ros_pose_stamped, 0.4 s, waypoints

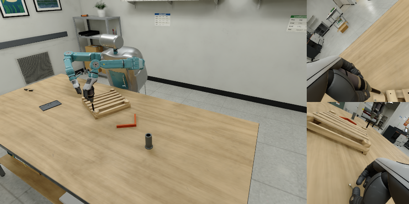R 508 -166 9, -17 18 -97, 68 73 2, 0, tips 17 36 107, 18 59 108, 6 44 74. L 727 231 171, -9 2 -100, -99 -12 9, 25, tips 20 -27 123, 24 -68 125, 6 -67 124. Base. Camera 1487 1180 761, -75 -45 -49, -50 87 -2
right_pose: {position: {x: 0.5084, y: -0.1663, z: 0.0086}, orientation: {x: -0.363, y: -0.924, z: -0.052, w: 0.110}}
right_gripper: {position: 0.0004}
right_thumb: {thumb_x: 0.0173, thumb_y: 0.0358, thumb_z: 0.1067}
right_index: {index_x: 0.0184, index_y: 0.0586, index_z: 0.1077}
right_middle: {middle_x: 0.0058, middle_y: 0.0438, middle_z: 0.0740}
left_pose: {position: {x: 0.7268, y: 0.2315, z: 0.1710}, orientation: {x: 0.748, y: -0.662, z: -0.042, w: 0.022}}
left_gripper: {position: 0.0251}
left_thumb: {thumb_x: 0.0195, thumb_y: -0.0274, thumb_z: 0.1233}
left_index: {index_x: 0.0237, index_y: -0.0678, index_z: 0.1246}
left_middle: {middle_x: 0.0061, middle_y: -0.0671, middle_z: 0.1241}
base: {forward: 0.0000, left: 0.0000, turn_left: 0.000}

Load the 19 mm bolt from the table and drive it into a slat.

right_pose: {position: {x: 0.5057, y: -0.1647, z: -0.0056}, orientation: {x: -0.359, y: -0.926, z: -0.051, w: 0.110}}
right_gripper: {position: 0.0006}
right_thumb: {thumb_x: 0.0173, thumb_y: 0.0356, thumb_z: 0.1068}
right_index: {index_x: 0.0180, index_y: 0.0590, index_z: 0.1079}
right_middle: {middle_x: 0.0057, middle_y: 0.0439, middle_z: 0.0739}
left_pose: {position: {x: 0.7268, y: 0.2315, z: 0.1723}, orientation: {x: 0.748, y: -0.662, z: -0.042, w: 0.022}}
left_gripper: {position: 0.0096}
left_thumb: {thumb_x: 0.0200, thumb_y: -0.0592, thumb_z: 0.1100}
left_index: {index_x: 0.0213, index_y: -0.0508, index_z: 0.1194}
left_middle: {middle_x: 0.0056, middle_y: -0.0530, middle_z: 0.1178}
